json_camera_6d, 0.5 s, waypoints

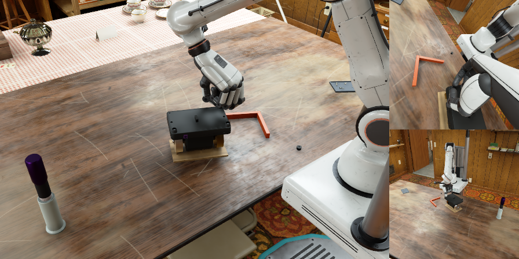R 79 -67 1176, -9 79 61, 91 32 -28, 0, tips 24 50 154, 26 80 157, 9 62 100, -14 58 89, -30 57 80. Camera 766, 0 -80 -60
{"arm": {"position": [0.079, -0.067, 1.176], "rotation": [0.413, -0.525, 0.744, 0.906, 0.318, -0.279], "gripper": 0.000, "thumb": [0.024, 0.050, 0.154], "index": [0.026, 0.080, 0.157], "middle": [0.009, 0.062, 0.100], "ring": [-0.014, 0.058, 0.089], "little": [-0.030, 0.057, 0.080]}}

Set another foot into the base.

{"arm": {"position": [0.079, -0.067, 1.178], "rotation": [0.413, -0.515, 0.751, 0.905, 0.324, -0.276], "gripper": 0.000, "thumb": [0.025, 0.051, 0.154], "index": [0.026, 0.080, 0.156], "middle": [0.009, 0.061, 0.101], "ring": [-0.014, 0.058, 0.089], "little": [-0.030, 0.057, 0.081]}}
